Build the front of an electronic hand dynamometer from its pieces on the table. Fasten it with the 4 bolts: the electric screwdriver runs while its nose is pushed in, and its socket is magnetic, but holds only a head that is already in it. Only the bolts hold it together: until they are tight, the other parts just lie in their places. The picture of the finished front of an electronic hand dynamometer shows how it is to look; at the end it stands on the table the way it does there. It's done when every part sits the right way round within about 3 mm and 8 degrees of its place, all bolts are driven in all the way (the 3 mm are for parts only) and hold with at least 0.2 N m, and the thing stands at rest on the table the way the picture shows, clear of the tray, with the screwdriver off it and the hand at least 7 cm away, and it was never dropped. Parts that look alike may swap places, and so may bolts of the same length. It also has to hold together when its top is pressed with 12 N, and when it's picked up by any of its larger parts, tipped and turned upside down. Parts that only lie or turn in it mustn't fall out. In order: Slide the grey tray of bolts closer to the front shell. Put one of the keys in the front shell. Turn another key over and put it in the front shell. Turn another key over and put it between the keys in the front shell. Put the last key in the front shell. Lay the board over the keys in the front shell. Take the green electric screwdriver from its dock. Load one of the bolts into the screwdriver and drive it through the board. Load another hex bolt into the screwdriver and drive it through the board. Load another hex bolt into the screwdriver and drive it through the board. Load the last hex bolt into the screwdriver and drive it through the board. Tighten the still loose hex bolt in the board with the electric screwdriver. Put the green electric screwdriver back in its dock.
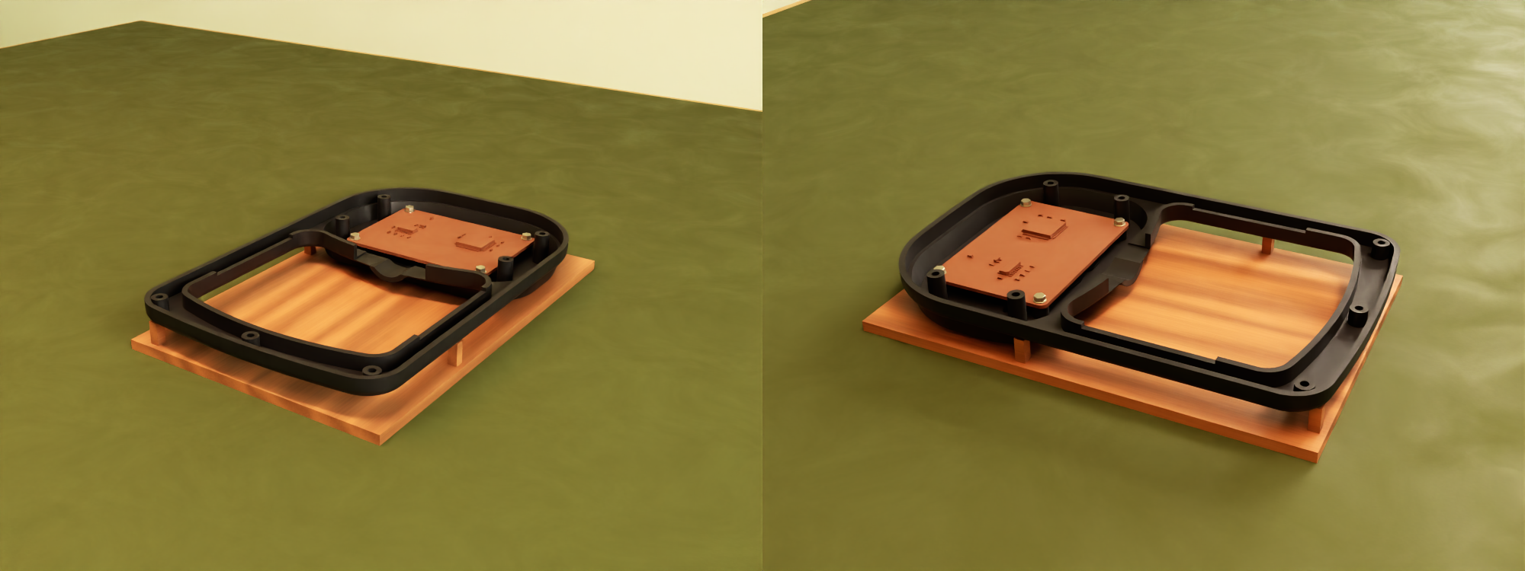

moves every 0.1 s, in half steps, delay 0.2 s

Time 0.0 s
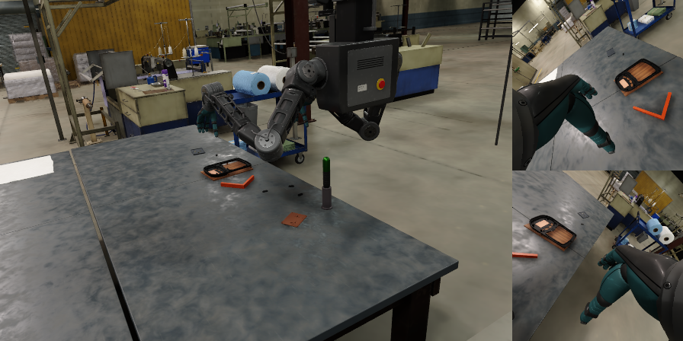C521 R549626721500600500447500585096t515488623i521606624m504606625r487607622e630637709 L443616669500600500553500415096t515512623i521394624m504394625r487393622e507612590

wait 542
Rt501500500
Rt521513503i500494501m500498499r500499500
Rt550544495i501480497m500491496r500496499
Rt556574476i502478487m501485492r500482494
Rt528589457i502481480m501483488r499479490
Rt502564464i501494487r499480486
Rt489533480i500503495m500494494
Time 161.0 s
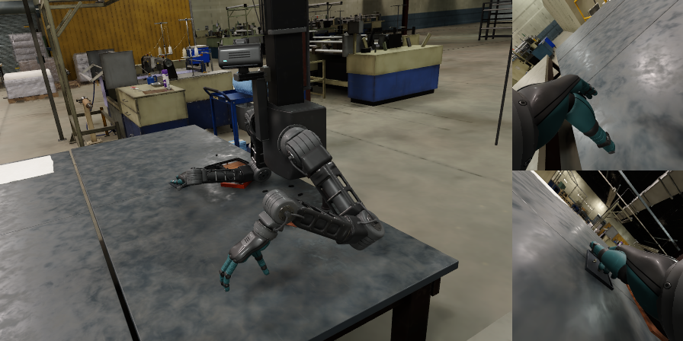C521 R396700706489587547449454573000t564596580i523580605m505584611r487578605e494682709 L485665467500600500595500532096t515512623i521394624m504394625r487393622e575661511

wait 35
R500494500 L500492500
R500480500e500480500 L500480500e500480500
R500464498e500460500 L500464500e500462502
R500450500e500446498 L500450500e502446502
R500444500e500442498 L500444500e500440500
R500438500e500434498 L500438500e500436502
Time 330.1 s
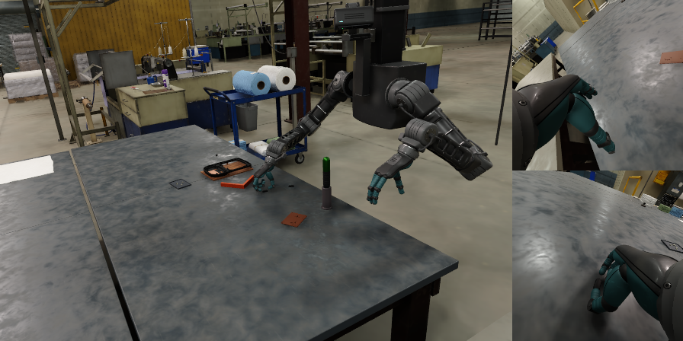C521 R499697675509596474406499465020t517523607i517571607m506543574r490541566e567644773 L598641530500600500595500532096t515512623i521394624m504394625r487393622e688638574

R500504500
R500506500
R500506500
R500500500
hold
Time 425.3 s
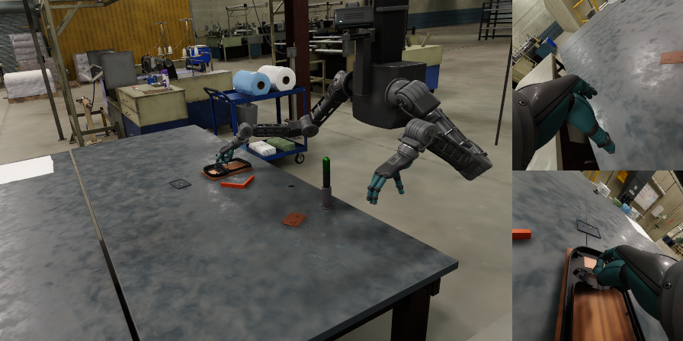C521 R450688748491600499401491487000t533578594i528610622m506540564r490538559e566645770 L598641530500600500595500532096t515512623i521394624m504394625r487393622e688637574

R524514499
R516512501
R506512500
R500510500
R500506498
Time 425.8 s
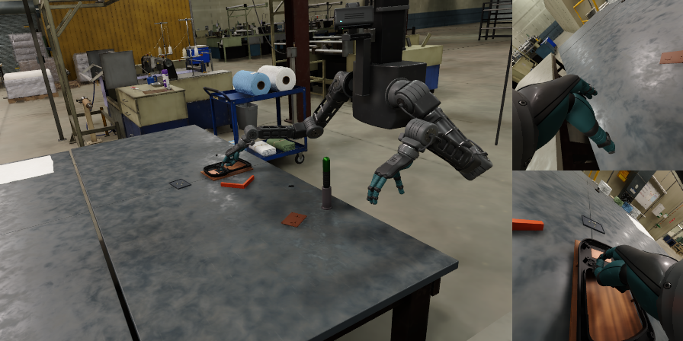C521 R456691748492600499401492487000t533578594i528610622m506540564r490538559e572648773 L598641530500600500595500532096t515512623i521394624m504394625r487393622e688637574

R500504498
hold
R500502500
R500502500
R500504500
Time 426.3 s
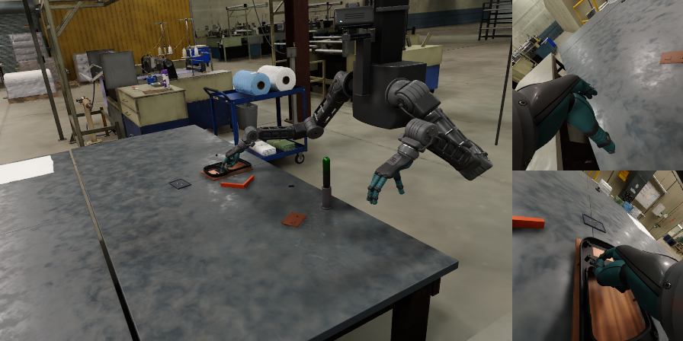C521 R456693748492600499401492487000t533578594i528610622m506540564r490538559e572648772 L598641530500600500595500532096t515512623i521394624m504394625r487393622e688637574

hold
R498502500
R498502500
R500498500
R502492500
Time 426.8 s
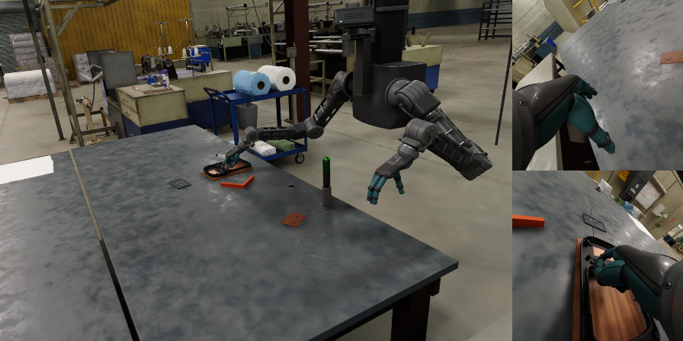C521 R456693748492600499401492487000t533578594i528610622m506540564r490538559e572648772 L598641530500600500595500532096t515512623i521394624m504394625r487393622e688637574

R498486500
R492484500
R476480499
R460480500
R454480502
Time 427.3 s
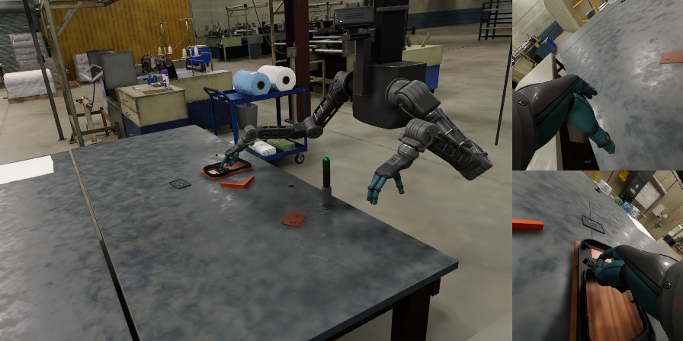C521 R455691748492600499401492487000t533578594i528610622m506540564r490538559e572648772 L598641530500600500595500532096t515512623i521394624m504394625r487393622e688637574

R460484502
R476490501
hold
R500500500
hold
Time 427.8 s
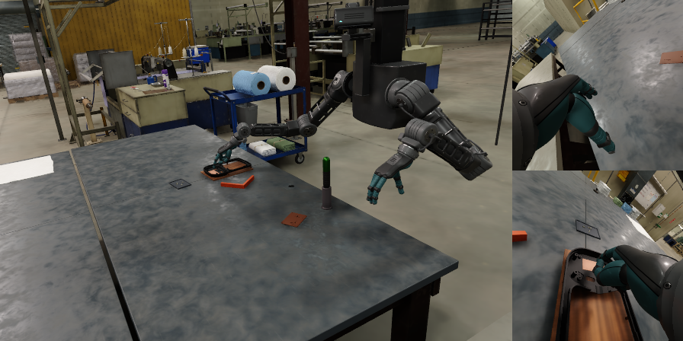C521 R446686748492600499401492487000t533578594i528610622m506540564r490538559e563643769 L598641530500600500595500532096t515512623i521394624m504394625r487393622e688637574

hold
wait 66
R500492500
R500482500
R500476500
R500478500
